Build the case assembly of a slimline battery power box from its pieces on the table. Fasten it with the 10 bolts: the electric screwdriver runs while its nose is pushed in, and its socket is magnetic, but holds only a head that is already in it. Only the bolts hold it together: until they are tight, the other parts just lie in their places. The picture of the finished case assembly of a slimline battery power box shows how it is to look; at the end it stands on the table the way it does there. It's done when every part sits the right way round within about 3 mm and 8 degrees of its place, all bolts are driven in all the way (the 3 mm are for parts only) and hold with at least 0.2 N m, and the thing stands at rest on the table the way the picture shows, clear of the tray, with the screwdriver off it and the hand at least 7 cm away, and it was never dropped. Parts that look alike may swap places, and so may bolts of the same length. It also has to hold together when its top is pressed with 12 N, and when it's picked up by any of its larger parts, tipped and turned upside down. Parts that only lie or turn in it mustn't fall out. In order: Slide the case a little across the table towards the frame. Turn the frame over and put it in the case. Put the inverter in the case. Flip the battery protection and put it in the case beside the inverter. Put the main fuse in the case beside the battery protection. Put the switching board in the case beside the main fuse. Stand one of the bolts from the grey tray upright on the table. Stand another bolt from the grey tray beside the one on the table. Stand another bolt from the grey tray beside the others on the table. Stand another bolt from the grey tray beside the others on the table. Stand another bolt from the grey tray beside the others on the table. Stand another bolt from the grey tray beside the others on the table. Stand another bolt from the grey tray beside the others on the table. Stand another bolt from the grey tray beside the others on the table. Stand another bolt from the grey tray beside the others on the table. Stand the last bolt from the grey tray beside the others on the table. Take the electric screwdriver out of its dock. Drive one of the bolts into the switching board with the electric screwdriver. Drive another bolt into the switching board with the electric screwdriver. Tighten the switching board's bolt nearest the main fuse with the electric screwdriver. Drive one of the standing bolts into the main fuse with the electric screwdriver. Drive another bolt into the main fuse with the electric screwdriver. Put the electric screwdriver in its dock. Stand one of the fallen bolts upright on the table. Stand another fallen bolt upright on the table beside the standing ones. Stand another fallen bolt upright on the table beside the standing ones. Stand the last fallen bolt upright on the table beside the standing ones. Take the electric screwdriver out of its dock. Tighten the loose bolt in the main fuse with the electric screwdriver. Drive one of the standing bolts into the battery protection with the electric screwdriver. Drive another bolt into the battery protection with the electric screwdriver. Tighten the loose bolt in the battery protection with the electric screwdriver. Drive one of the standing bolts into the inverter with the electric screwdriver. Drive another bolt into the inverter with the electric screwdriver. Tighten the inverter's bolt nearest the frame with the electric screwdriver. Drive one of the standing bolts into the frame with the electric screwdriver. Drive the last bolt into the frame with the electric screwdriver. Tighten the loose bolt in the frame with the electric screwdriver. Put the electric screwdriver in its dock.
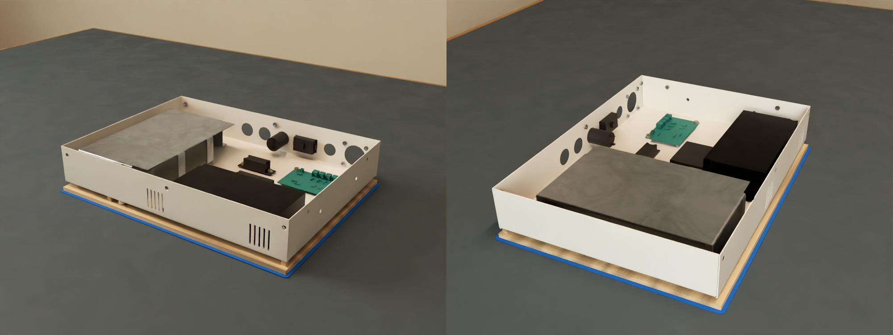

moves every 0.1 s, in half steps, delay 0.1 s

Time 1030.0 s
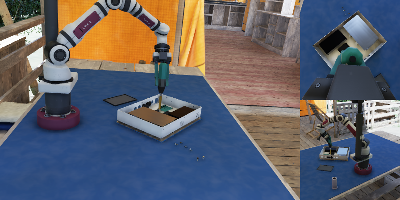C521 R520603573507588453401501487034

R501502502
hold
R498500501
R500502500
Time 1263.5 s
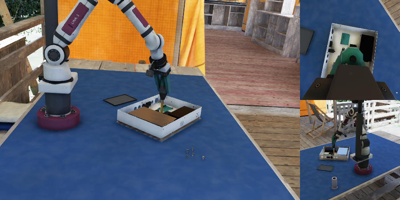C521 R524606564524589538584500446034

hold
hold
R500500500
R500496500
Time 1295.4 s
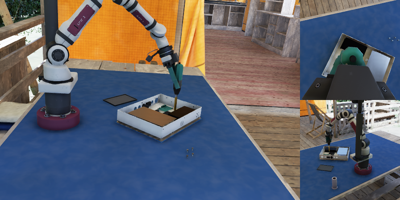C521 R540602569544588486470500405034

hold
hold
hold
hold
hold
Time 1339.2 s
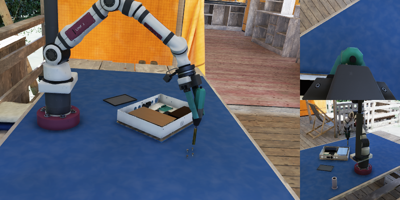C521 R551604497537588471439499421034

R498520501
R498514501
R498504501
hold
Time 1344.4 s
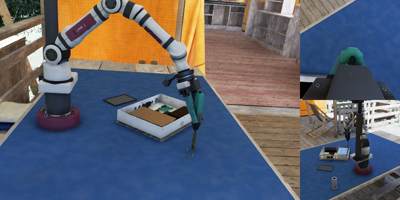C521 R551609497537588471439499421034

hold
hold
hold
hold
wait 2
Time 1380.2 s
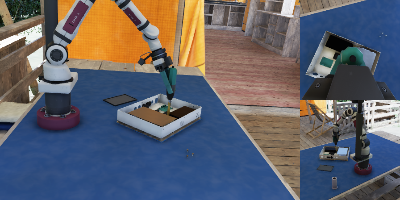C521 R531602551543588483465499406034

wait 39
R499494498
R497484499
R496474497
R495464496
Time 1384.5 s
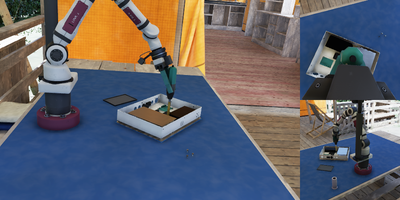C521 R531600551544588483465499406034

R498458492
R509454482500502500500
R524458463500504500500
R537472438500504500500
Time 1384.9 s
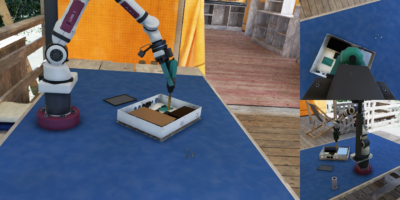C521 R531592549543588483464499407034

R545484418500506500500
R546494406499508498500
R541502402499508498500
R536508400499506498500
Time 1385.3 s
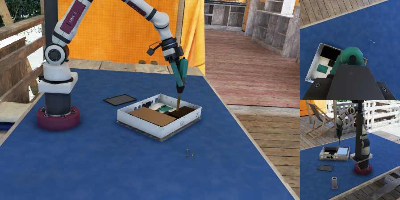C521 R540588532542589482460500408034

R531512400496506497500
R527518400496508497500
R522524400499508498500
R517528399499506498500
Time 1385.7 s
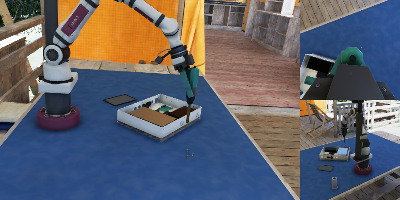C521 R547591510541589480456500410034

R514532405496506497500
R508538419
R503540442499504498500
R500534470
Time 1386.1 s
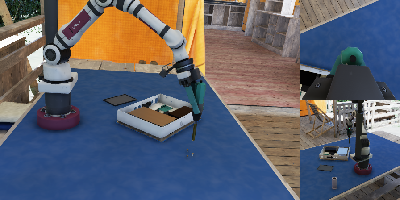C521 R550599490541589478453500412034

R498524492
R497510499
hold
R500498500
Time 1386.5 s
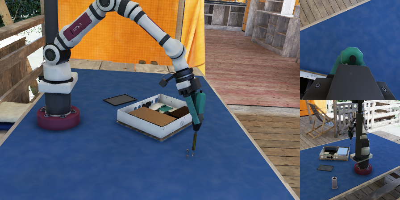C521 R550605487541588477452500413034

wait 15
R500500500
R499512498
R499520498
R499512498
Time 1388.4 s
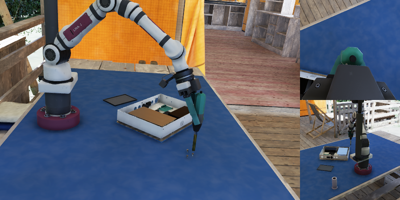C521 R550607486541589478452500413034

R500502500
hold
hold
hold
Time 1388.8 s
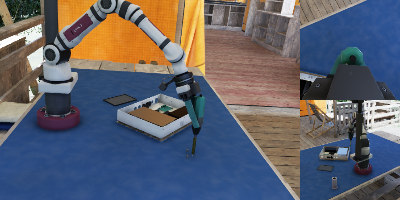C521 R550608486541588478452500412034

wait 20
R501498502
R499496503
hold
hold
R500498500
hold
hold
hold
hold
hold
hold
hold
hold
R500500500
R500504500
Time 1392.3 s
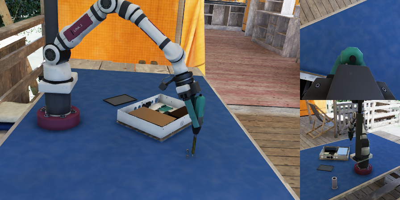C521 R550608487541588478452500412034

hold
hold
hold
hold
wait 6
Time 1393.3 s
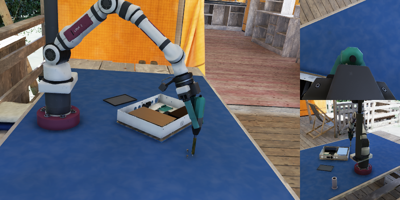C521 R550608487541588478452500412034

hold
hold
R501500502
hold
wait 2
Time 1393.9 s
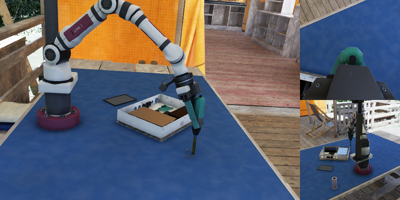C521 R550609487541588477452500413034

hold
hold
hold
hold
hold
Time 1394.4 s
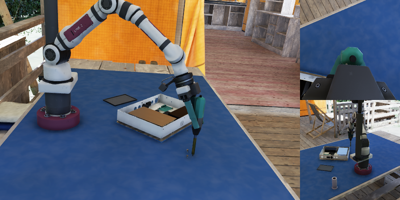C521 R550609487541588477452500412034

hold
hold
hold
hold
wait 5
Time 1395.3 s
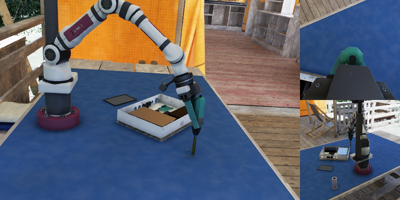C521 R550609487541588477452500412034

hold
hold
hold
hold
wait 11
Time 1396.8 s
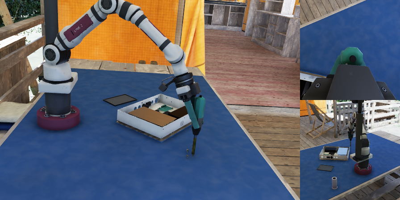C521 R550609487541588478452500412034

hold
hold
hold
hold
hold
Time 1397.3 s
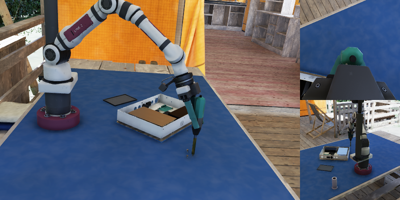C521 R550609487541588478452500412034

hold
hold
hold
hold
hold
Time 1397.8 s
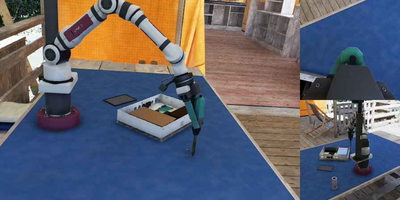C521 R550609487541588478452500412034

hold
R498492501
R498488501
R500482500
R501476502
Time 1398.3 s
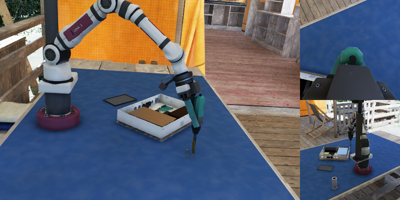C521 R550607487541589478452500412034

R508470516
R519468537
R529470564501502502500
R535474585
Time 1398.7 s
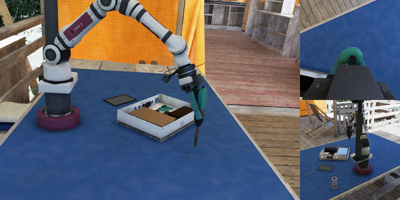C521 R553601493540589477451500413034

R538478595501502502500
R537478600503502501500
R533480602502502499500
R529482602
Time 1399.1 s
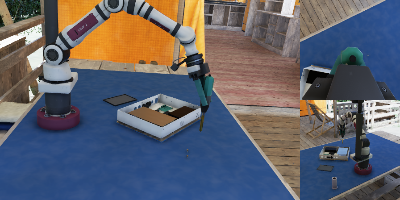C521 R561596513538589477449500414034

R523486605500502500500
R517486606
R513484606
R509484608501502497500
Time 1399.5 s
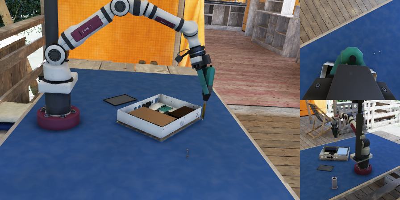C521 R565593536538589475448499415034

R505488610
R500494608499502498500
R498498600
R498502582501500497500
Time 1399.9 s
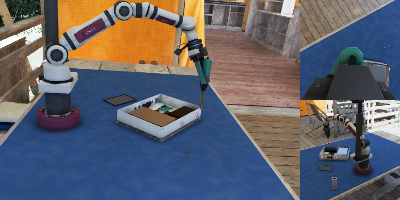C521 R566591560539588474446499416034

R497510551501500497500
R499516523
R499512507
hold
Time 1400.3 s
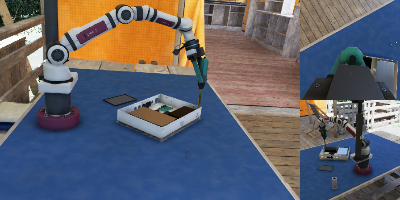C521 R566594570540588474445500416034

hold
hold
hold
hold
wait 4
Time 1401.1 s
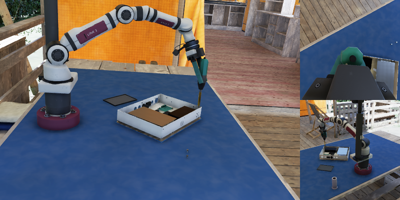C521 R566594570540588474445500416034

hold
hold
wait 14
R500500500
R498510501
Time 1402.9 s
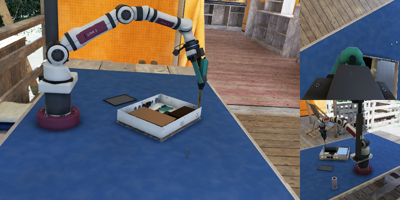C521 R566594570540588474445500416034

R496522502
R498528501
R500528500
R500520500
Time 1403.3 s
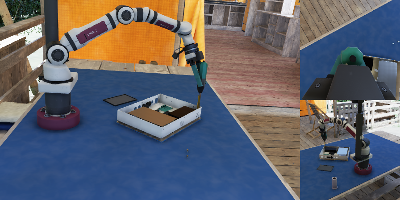C521 R565600570540588474445500416034

R500514500
hold
hold
hold
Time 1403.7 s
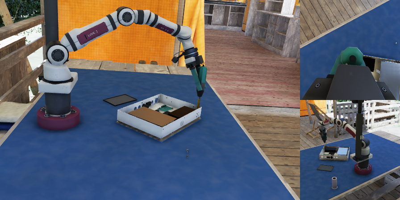C521 R566603570540588474446500416034

hold
hold
hold
hold
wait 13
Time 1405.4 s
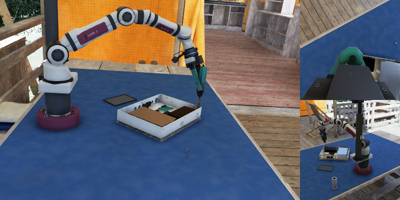C521 R566602570540588474446500416034

hold
hold
hold
hold
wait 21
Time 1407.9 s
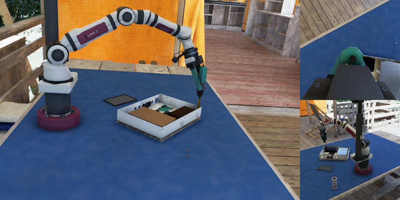C521 R566602570540588474446500416034

hold
hold
hold
hold
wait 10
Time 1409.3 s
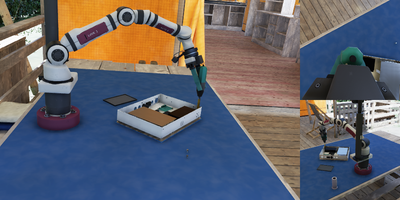C521 R566602570540588474446500416034

hold
hold
hold
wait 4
R497500499
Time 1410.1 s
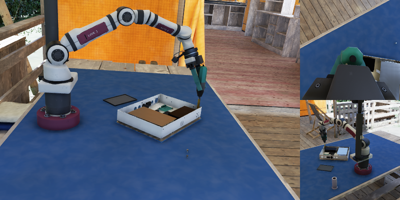C521 R566602570540588474446500416034

R491506496
R490508494
hold
hold
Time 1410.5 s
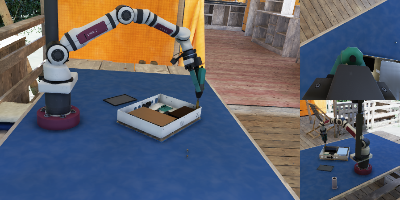C521 R564604569540588474446500416034

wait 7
R500500500
R502502499
R500502500
R500502500
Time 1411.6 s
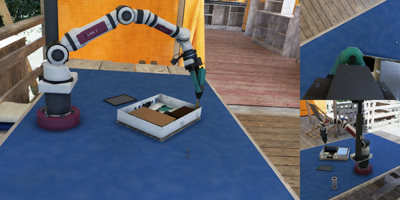C521 R564605569540588474446500416034

hold
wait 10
R498498501
R498500501
hold
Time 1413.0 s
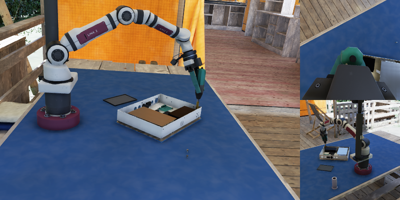C521 R564605569540588474446500416034

R499498503
R499498503
R498500501
R498502501
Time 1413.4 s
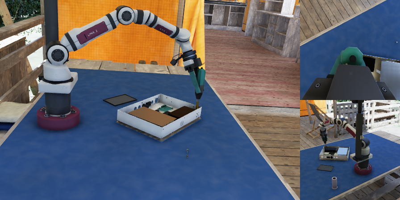C521 R564605569540588474446500416034

hold
hold
R500500500
hold
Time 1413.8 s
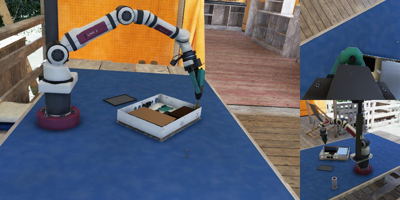C521 R564606569540588474446500416034

R501500497
hold
hold
hold
